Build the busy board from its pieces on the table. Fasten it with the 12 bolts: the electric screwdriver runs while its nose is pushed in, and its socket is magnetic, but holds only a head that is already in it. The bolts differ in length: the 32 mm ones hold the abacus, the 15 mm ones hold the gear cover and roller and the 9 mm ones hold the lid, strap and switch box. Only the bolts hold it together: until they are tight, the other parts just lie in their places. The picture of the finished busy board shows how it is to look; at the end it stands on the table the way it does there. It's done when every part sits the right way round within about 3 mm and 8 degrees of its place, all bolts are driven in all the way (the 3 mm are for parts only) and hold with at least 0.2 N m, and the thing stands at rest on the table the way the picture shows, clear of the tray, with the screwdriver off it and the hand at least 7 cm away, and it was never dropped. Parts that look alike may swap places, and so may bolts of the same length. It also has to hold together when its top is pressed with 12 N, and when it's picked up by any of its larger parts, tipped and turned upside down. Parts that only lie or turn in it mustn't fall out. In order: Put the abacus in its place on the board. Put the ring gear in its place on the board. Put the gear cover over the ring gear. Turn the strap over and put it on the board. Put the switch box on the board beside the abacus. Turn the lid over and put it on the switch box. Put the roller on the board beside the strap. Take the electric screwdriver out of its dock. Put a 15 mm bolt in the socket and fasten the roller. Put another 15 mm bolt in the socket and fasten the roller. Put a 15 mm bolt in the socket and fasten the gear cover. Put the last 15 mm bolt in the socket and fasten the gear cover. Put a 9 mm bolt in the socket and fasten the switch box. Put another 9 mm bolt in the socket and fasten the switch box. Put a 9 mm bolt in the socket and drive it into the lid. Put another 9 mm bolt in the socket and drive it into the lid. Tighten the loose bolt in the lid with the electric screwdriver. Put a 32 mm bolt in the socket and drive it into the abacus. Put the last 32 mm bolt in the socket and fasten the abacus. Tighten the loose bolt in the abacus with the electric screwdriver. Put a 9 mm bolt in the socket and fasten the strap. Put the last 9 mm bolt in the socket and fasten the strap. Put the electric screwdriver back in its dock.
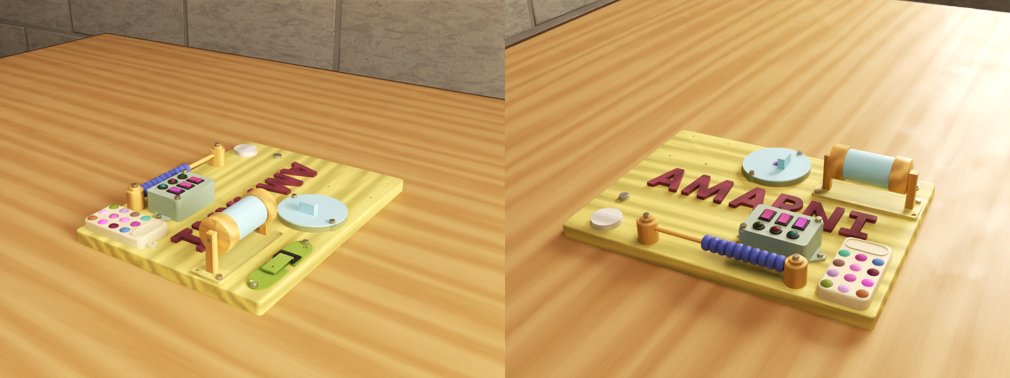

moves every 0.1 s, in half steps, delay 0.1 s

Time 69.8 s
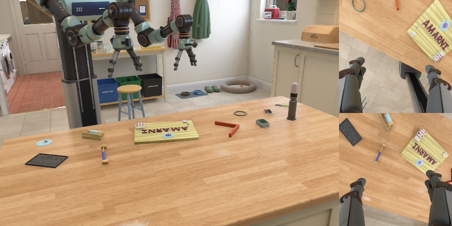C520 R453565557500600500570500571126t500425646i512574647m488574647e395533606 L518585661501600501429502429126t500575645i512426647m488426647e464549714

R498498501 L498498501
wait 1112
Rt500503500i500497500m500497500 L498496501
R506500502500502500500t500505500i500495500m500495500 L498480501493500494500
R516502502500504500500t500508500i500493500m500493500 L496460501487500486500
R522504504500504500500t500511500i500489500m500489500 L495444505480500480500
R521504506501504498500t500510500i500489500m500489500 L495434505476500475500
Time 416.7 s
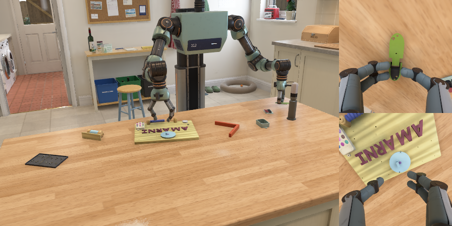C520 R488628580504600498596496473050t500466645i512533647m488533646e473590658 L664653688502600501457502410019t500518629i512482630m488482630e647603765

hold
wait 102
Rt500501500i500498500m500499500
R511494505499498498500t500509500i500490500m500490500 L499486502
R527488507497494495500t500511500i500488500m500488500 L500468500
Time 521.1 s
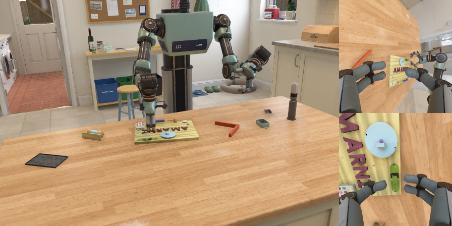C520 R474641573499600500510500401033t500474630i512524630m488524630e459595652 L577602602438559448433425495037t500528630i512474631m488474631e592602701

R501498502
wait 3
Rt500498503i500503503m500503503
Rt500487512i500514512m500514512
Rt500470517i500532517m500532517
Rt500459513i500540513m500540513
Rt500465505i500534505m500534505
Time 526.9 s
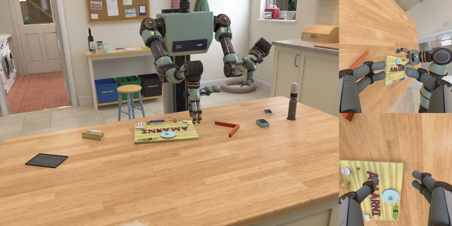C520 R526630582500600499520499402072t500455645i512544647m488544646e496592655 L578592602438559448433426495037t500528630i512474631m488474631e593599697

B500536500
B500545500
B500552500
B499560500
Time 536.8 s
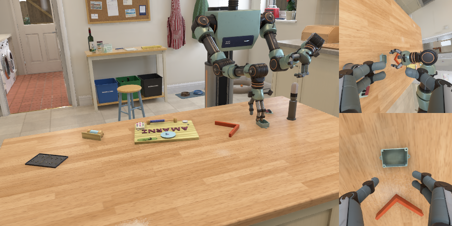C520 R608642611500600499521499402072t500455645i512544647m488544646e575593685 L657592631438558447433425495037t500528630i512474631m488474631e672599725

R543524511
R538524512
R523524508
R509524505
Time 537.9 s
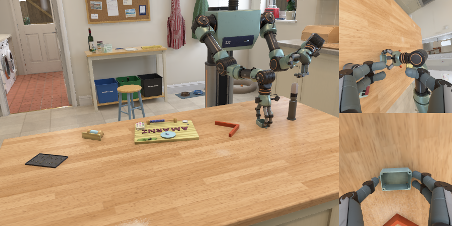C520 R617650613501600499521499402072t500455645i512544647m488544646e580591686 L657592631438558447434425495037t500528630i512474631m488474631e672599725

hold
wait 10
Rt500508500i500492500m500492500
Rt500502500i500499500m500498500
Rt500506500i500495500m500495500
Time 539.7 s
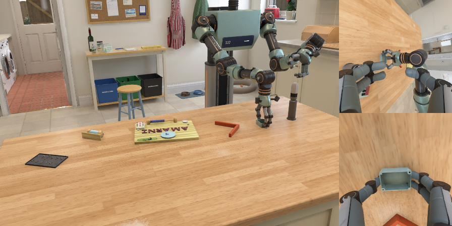C520 R617651613501600499521499402059t500462645i512538647m488538646e580591686 L657592631438558447434425495037t500528630i512474631m488474631e672599725

hold
hold
hold
hold
Ri500489498
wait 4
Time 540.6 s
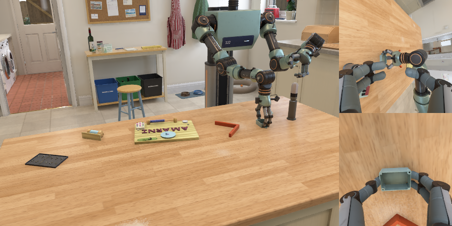C520 R617651613501600499521499402059t500462645i512538647m488538646e580591686 L657592631438558447434425495037t500528630i512474631m488474631e672599725

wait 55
R499484502
R499466502
R497446503
R491426502500502500500
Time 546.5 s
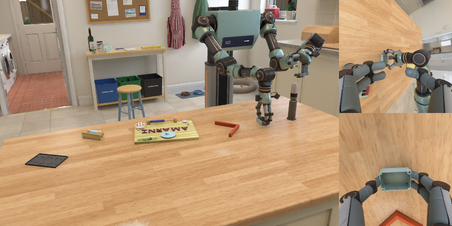C520 R617646613501600499521499402059t500462645i512538647m488538646e581591686 L657592631438558447434425495037t500528630i512474631m488474631e672599725

R465438499502512499500
R427472495506524500500
R403500493508532500500
R396508493506534500500
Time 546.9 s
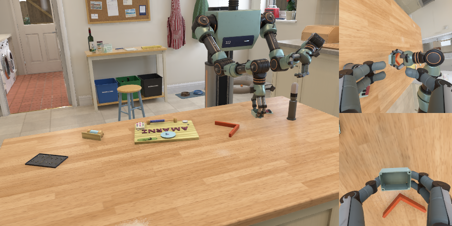C520 R607636613501600501509501400059t500462645i512538647m488538646e577593685 L657592631438558447434425495037t500528630i512474631m488474631e672599725

R397508497506534500500
R401508500506534502500
R401508500506534502500
R401506498504532501500
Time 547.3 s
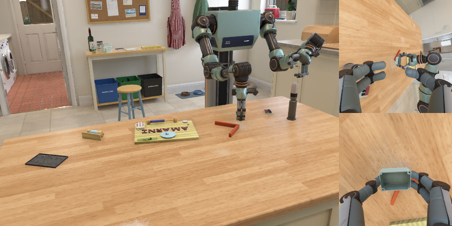C520 R585639612502600505484505402059t500462645i512538647m488538646e561597684 L657592631438558447434425495037t500528630i512474631m488474631e672599725

R397504497504534501500
R399502498504534501500
R402502501503532503500
R401498500501532502500
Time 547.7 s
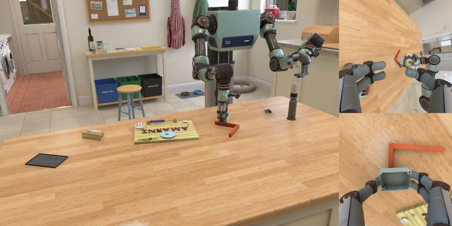C520 R562640611503600508459508409059t500462645i512538647m488537646e544598683 L656592630438558447434425495037t500528630i512474631m488474631e672599725

R406496502501532502500
R404494503499534502500
R405494506499532502500
R403490505499532502500
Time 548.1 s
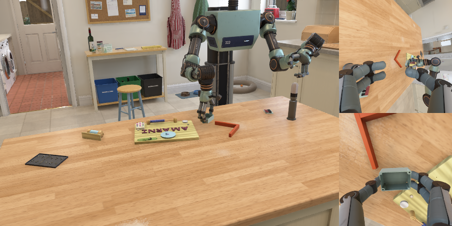C520 R541640611503600507438508422059t500462645i512538647m488537646e527596685 L656592630438558447434425495037t500528630i512474631m488474631e672599725

R403490505499532502500
R403488507499532504500
R401486505499532504500
R402484503497532503500
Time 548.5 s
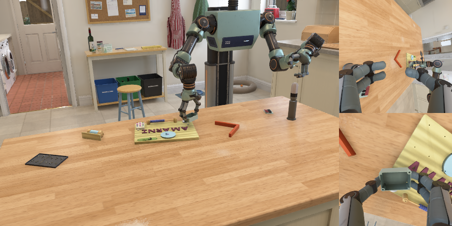C520 R519638612503600506421506439059t500462645i512538646m488537646e511591687 L656592630438559447433425495037t500528630i512474631m488474631e672599725

R402482503497532503500
R404480503497532503500
R405478506495532503500
R405476508495532505500
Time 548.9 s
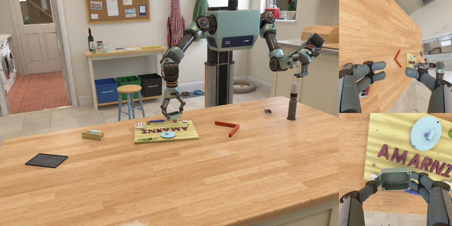C520 R497635612502600504408503461059t500462645i512538646m488537646e498582690 L656592630438559447433425495037t500528630i512474631m488474631e672599725

R409474509495530505500
R413472508495530503500
R430478508495524503500
R453486506497516503500
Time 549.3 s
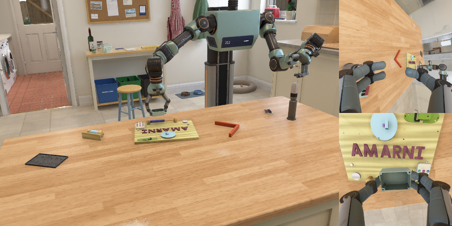C520 R477630613500600500402500482059t500462645i512538646m488537646e489573693 L656592631438559447433425495037t500528630i512474631m488474631e672599725

R474492505499510502500
hold
hold
R501496502
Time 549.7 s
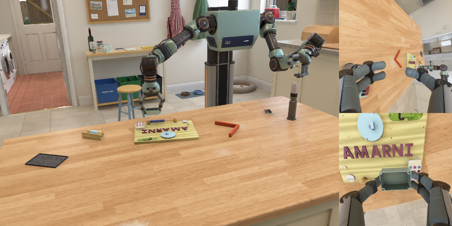C520 R472629614499600500401499489059t500462645i512538646m488537646e487570693 L656592630438559447433425495037t500528630i512474631m488474631e672599725

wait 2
Rm500489498
hold
B500501500
B501503500
B501504500
hold
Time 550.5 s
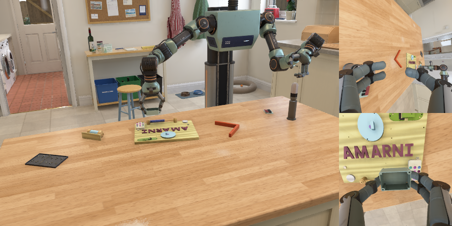C520 R473629614499600499401499488059t500462645i512538646m488537646e487570693 L657592631438559447433426495037t500528630i512474631m488474631e672599725

hold
hold
hold
hold
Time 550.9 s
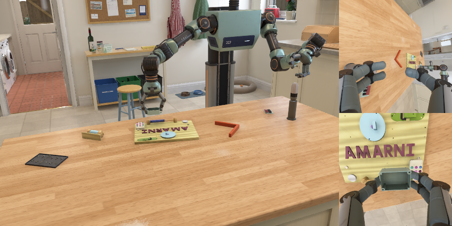C520 R474629614499600500401499488059t500462645i512537646m488537646e488570693 L658592631438559447433425495037t500528630i512474631m488474631e673599726

hold
hold
hold
hold
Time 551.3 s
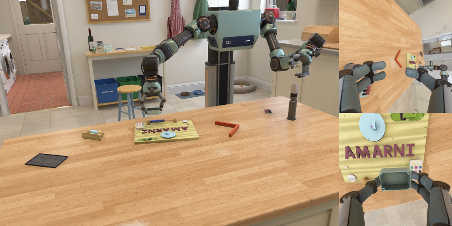C520 R474629614499600499401499488059t500462645i512537646m488537646e488570693 L658592631438559447433425495037t500528630i512474631m488474631e673599726

hold
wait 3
Rm500489499
R501504502
R501516502
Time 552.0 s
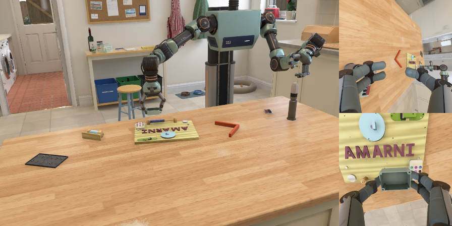C520 R473629614499600500401499488059t500462645i512537646m488537646e488570693 L657592631438559447433426495037t500528630i512474631m488474631e673599726

R501530502
R501538502
R501534504
R501526504
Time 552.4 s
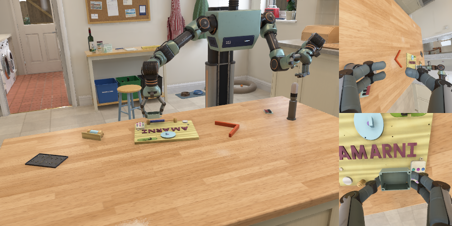C520 R473635614499600500401499488059t500462645i512538646m488537647e490573693 L657592631438559447433426495037t500528630i512474631m488474631e673599726

R501514504
hold
hold
hold
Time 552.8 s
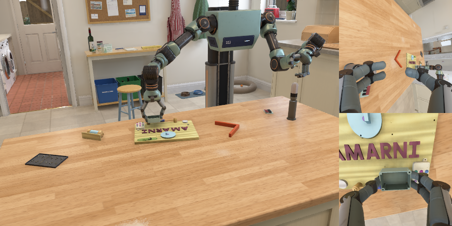C520 R474639614499600500401499488059t500462645i512538646m488537647e491575692 L657592631438559447433426495037t500528630i512474631m488474631e673599726

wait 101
R501502502
R503516503502500501500
R505526503503500503500
R506524502
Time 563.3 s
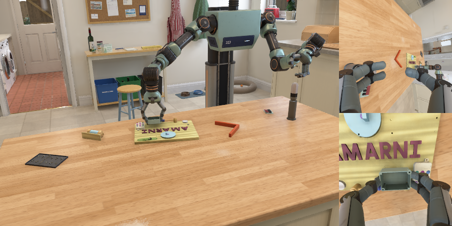C520 R474642614499600501401499488059t500462645i512538646m488537647e493576692 L657592631438559447433426495037t500528630i512474631m488474631e673599726

R504518501
hold
hold
R501496504
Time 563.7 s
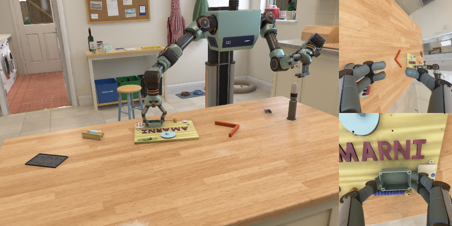C520 R474646614498600501401498488059t500462645i512538646m488537647e495578690 L657592631438559447433426495037t500528630i512474631m488474631e673599726

hold
hold
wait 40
R501498502
R501500502
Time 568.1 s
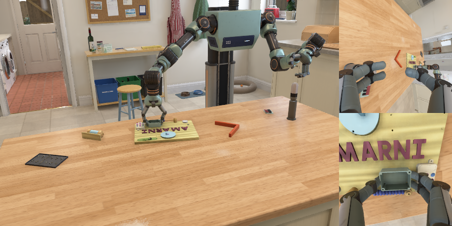C520 R474646614498600501401498488059t500462645i512538646m488537647e495578691 L657592631438559447433426495037t500528630i512474631m488474631e673599726

R501502502
R501502502
hold
R499500502
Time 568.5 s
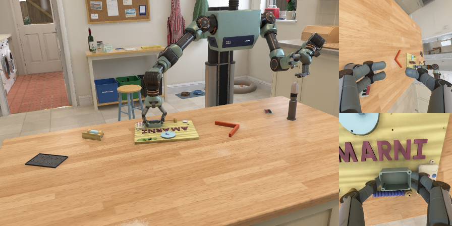C520 R474647614498600501401498488059t500462645i512538646m488537647e495578690 L657592631438559447433426495037t500528630i512474631m488474631e673599726

R499502504
R501502504
Rt500514498i500489499m500489499
R501500502t500514498i500489499m500489499
R501502502
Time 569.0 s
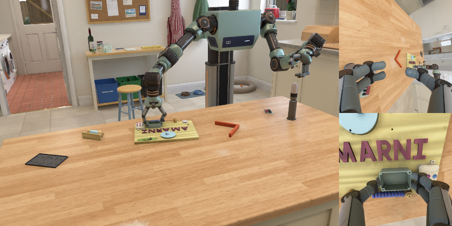C520 R474647614498600501401498488053t500465645i512535646m488535647e496578690 L658592631438559447433426495037t500528630i512474631m488474631e673599726

hold
R501498502
hold
hold
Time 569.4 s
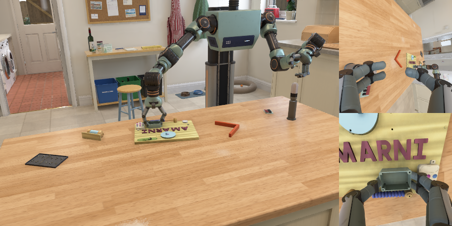C520 R474647614498600501401498488053t500465645i512535646m488535647e496579690 L658592631438559447433426495037t500528630i512474631m488474631e673599726

hold
hold
Rt500512498m500490498
Rt500511498i500491499m500491498
Rt500510498i500492499m500492498
Rt500509498m500493499
hold
hold
Rt500510498m500492499
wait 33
Rt500506499i500495499m500495499
Rt500502500i500499500m500499500
Rt500499500i500501500m500501500
Rt500498500i500502500m500502500
Rt500497500i500504500m500504500
Rt500494500i500506500m500506500
Rt500494500
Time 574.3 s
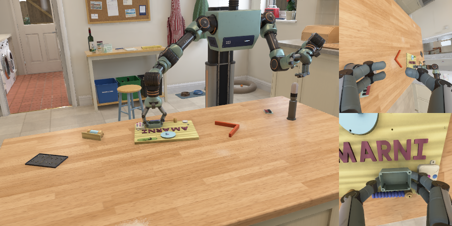C520 R474647614498600501401498488058t500462645i512537647m488537647e496579690 L657592631438559447433426495037t500528630i512474631m488474631e673599726

hold
Rt500498500
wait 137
R501494502
R501482502
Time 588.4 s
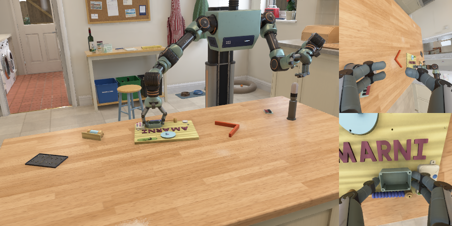C520 R474647614498600501401498488068t500457645i512542647m488542647e496579690 L657592631438559447433426495037t500528630i512474631m488474631e673599726

R499468502
R499462504
R503464505
R501478504
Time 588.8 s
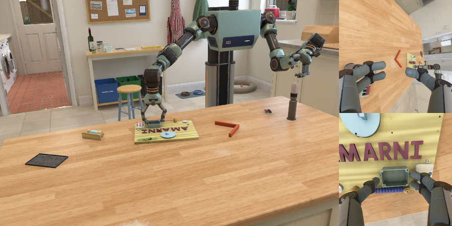C520 R474642613498600501401498488068t500457645i512542647m488542647e494577691 L657592631438559447433426495037t500528630i512474631m488474631e673599726

hold
hold
hold
hold
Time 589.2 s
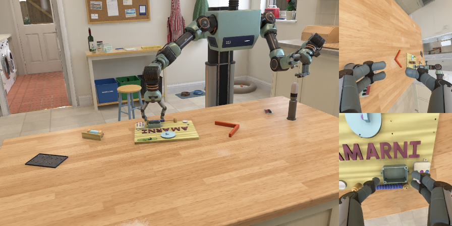C520 R474640614498600501401498488068t500457645i512542647m488542647e493576691 L657592631438559447433426495037t500528630i512474631m488474631e673599726

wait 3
R501490502 L501490502
R501474502e503478497 L501476502e501476498
R501458502e505460497 L501460502e500456500
R501446504e505448497 L501448504e499444502
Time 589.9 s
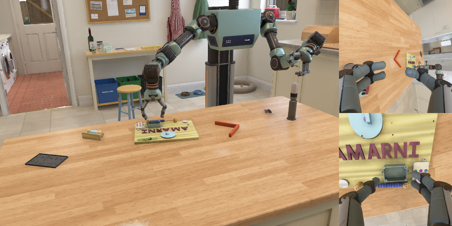C520 R474636613498600501401498488068t500457645i512542647m488542647e493574691 L657589630438559448433426495037t500528630i512474631m488474631e673597725

R501446504e505446497 L501446504e499444502
R501450504e507450496 L501452502e499446502
R501460502e507458496 L501460502e499454502
R501476502 L501476502
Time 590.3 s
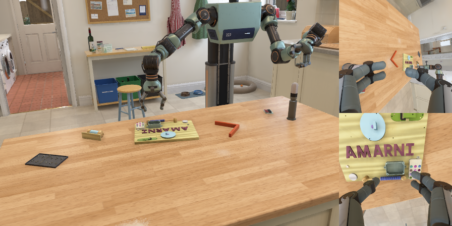C520 R474625614498600501401498488068t500457645i512542647m488542647e492563691 L657578631438559447433426495037t500528630i512474631m488474631e673587725

hold
hold
hold
hold
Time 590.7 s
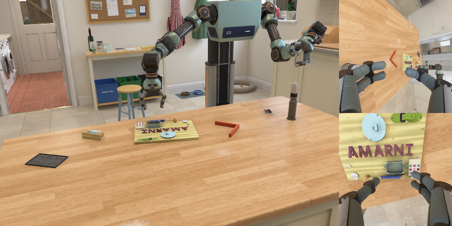C520 R474624614498600501401498488068t500457645i512542647m488542647e493561691 L658576631438559448433426495037t500528630i512474631m488474631e673584725

hold
hold
hold
hold
R501496502
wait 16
L504504507501500498500t500503500i500497500m500497500
L507518519502500492500
L515536531505502483500t500505500i500495499m500495499
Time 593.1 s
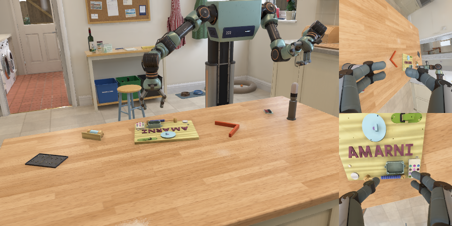C520 R474624613498600501401498488068t500457645i512542647m488542647e493561691 L658577631439559448433426495038t500528630i512474631m488473631e673584726

L522552543509504475500i500496500
L527562553510504472500i500497500m500497500
L530568558512504470500
L530568560513506468500
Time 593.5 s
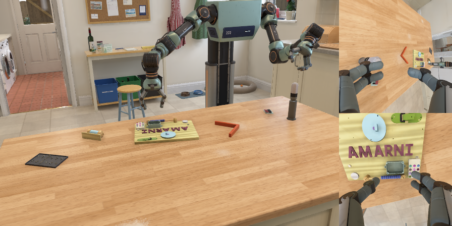C520 R474624613498600501401498488068t500457645i512542647m488542647e493560691 L662588639449571452421438493047t500532629i512469631m488469630e672588731

L530570560515508469500
L528570557516508471500
L528572557518510472500
L528570557520510472500
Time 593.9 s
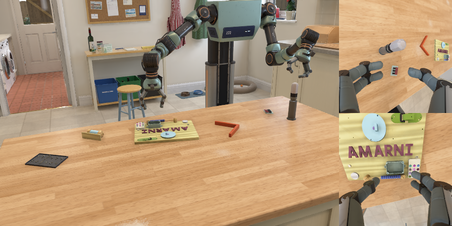C520 R474624614498600501401498488068t500457645i512542647m488542647e493561691 L669604652464586463409459492048t500533629i512468631m488468631e668593739

L530568558520510472500
L528568557520512472500
L528568557521512475500
L527566555523512477500
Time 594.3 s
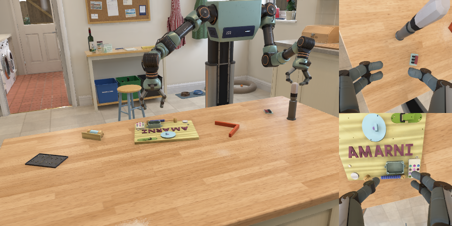C520 R474624613498600501401498488068t500457645i512542647m488542647e493561691 L676620665481596478402479496048t500533629i512468631m488468631e664596745

L525568554525512478500
L521558545520510480500
L516542533514508487500
L511526522510506492500
